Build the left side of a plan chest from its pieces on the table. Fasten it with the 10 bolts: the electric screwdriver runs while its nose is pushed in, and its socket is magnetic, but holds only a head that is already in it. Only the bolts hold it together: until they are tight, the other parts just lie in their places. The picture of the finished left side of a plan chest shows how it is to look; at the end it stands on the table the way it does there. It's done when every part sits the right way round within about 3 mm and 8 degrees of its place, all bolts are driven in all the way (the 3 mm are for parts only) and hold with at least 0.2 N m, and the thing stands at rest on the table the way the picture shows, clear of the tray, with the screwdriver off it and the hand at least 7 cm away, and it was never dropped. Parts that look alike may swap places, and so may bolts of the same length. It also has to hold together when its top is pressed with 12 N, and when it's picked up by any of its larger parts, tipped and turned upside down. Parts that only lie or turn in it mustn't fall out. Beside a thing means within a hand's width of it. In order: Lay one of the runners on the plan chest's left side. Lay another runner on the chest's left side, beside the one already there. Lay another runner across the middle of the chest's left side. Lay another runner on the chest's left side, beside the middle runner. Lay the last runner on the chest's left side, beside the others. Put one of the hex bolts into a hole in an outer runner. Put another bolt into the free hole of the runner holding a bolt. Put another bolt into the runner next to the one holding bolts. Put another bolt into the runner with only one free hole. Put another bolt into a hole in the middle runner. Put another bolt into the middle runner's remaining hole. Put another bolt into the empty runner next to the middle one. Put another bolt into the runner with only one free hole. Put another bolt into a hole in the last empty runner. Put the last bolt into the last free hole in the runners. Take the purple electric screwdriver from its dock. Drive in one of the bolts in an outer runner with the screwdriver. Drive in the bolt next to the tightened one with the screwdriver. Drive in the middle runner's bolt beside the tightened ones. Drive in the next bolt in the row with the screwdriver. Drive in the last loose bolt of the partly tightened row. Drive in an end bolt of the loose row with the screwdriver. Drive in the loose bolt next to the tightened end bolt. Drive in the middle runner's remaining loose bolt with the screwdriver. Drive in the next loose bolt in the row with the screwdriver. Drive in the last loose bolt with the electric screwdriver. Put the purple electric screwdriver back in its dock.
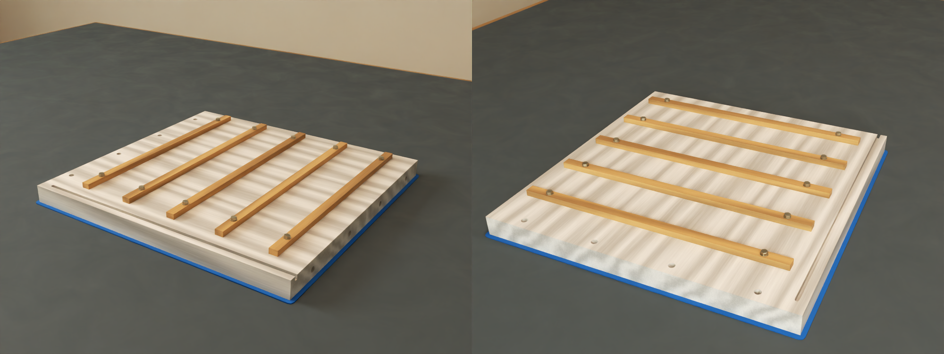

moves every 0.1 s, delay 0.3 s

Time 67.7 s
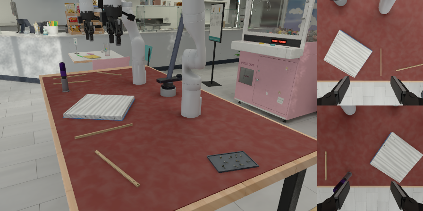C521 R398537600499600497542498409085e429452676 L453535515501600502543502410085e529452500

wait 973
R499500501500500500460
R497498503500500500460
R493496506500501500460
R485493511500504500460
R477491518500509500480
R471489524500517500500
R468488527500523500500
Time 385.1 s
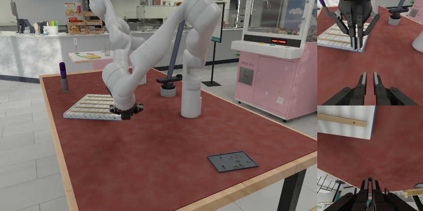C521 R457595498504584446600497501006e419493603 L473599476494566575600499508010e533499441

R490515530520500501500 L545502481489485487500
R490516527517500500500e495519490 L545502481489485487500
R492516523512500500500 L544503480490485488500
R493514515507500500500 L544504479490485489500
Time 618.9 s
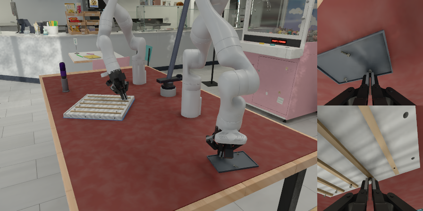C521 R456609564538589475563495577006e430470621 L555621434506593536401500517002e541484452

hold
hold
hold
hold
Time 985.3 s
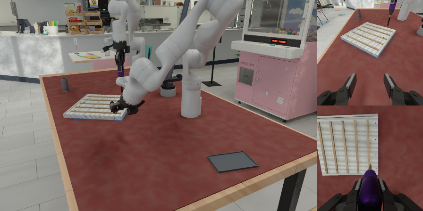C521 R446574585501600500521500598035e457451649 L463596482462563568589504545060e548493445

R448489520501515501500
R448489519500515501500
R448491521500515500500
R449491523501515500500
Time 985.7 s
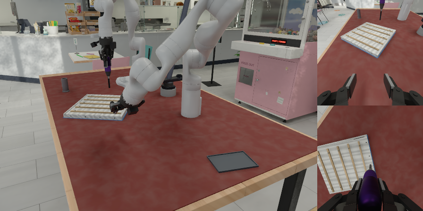C521 R425569593501600500541499591035e454450654 L463596482462563568589504545060e548493445

R450490524501515500500
R451489523500515500500
R451489521500515501500
R451489520500514501500
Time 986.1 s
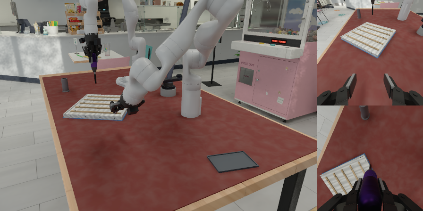C521 R406565600502600500558499581035e450450654 L463596482462563568589504545060e548493445

R452490521501514500500
R453491523500515500500
R454492524500515501500
R454492524500515501500
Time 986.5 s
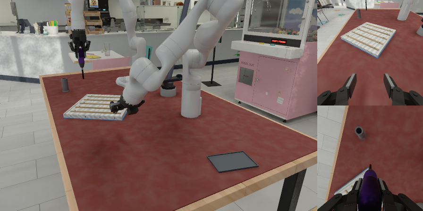C521 R382560610502600500576499565035e441452651 L463596482462563568589504545060e548493445

R455493521500513500500
R457495519500511500500
R462501516500507500500
R471506512
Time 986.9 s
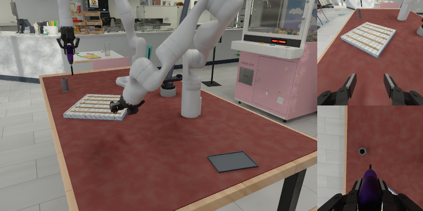C521 R362557619501600500588499547035e431456648 L463596482462563568589504545060e548493445

R485508506
R496507501
hold
hold
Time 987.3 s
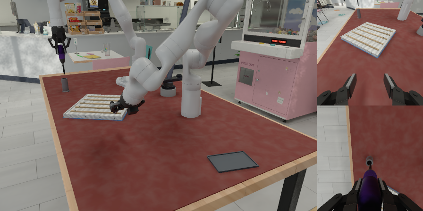C521 R350559624502600500591498541035e422460647 L463596482462563568589504545060e548493445

hold
hold
hold
hold
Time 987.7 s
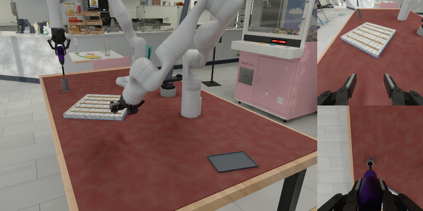C521 R350560624501600500591499541035e421461646 L463596482462563568589504545060e548493445

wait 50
R500500500
R500501499
R500503499501500500500
R500505499
R499508500
R499510500
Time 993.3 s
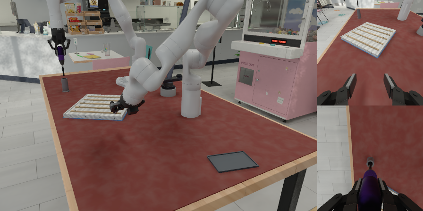C521 R350561624501600500591499541035e421461646 L463596482462563568589504545060e548493445

R500516500
R500520500
R501523501
R500521500
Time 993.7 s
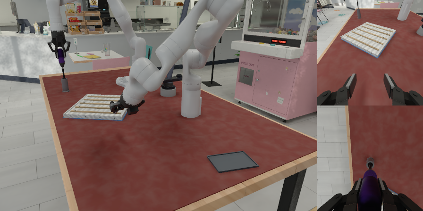C521 R350566624501600500591499541035e420462645 L463596482462563568589504545060e548493445

R500519500
R500517500
R500516500
R500514500
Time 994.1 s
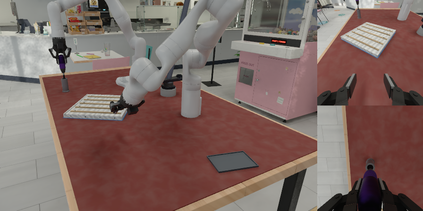C521 R350575624501600500591499542035e418464643 L463596482462563568589504545060e548493445

R500512500
R500510500
R500507500
R500505500
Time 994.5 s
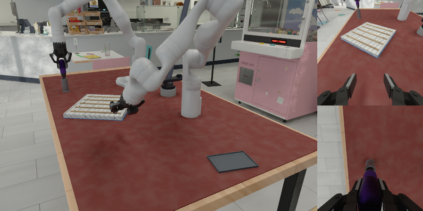C521 R350583624501600500591499541035e415466642 L463596482462563568589504545060e548493445

R500502500
hold
hold
hold
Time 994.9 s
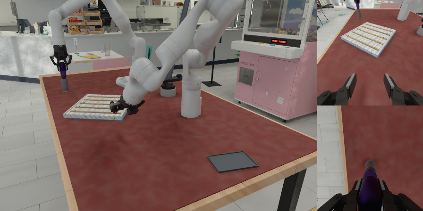C521 R350585624501600500591499541035e414467641 L463596482462563568589504545060e548493445

hold
hold
hold
R500499500500500500525
R500500500
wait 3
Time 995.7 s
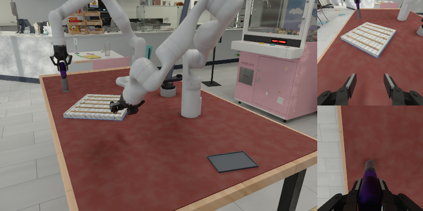C521 R350586624501600500591499541036e414467641 L463596482462563568589504545060e548493445

R500498500
R500494501
R500486501
R501477500
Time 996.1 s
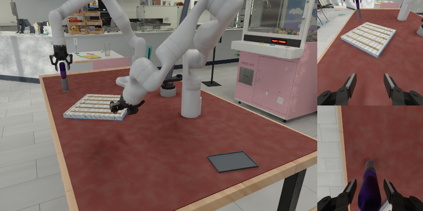C521 R350585624501600500591499541060e414467641 L463596482462563568589504545060e548493445

R502469499
R502464499
R501464500
R499467499
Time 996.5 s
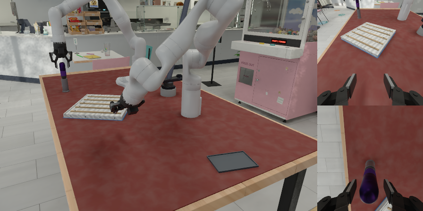C521 R350580624501600500591499541060e416465642 L463596482462563568589504545060e548493445

R499476500
R500485500
R500493500
R500497500
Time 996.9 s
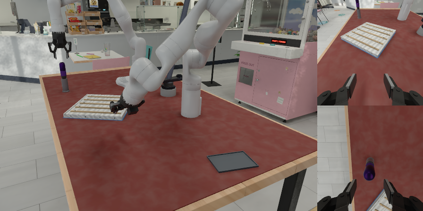C521 R350563623501600500591499542060e421461646 L463596482462563568589504545060e548493445

hold
hold
hold
hold
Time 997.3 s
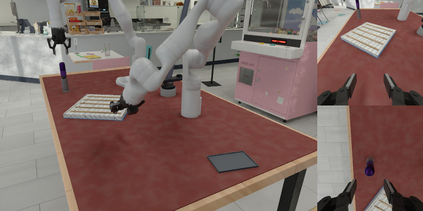C521 R350560624501600500591499541060e422461646 L463596482462563568589504545060e548493445

hold
hold
hold
hold
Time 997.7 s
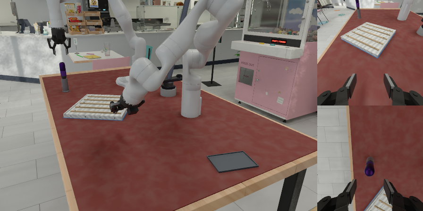C521 R350560624501600500591499541060e421461646 L463596482462563568589504545060e548493445

hold
hold
hold
hold
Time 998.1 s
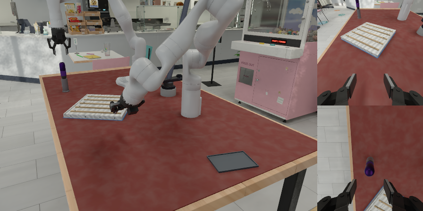C521 R350560624501600500591499541060e421461646 L463596482462563568589504545060e548493445

done
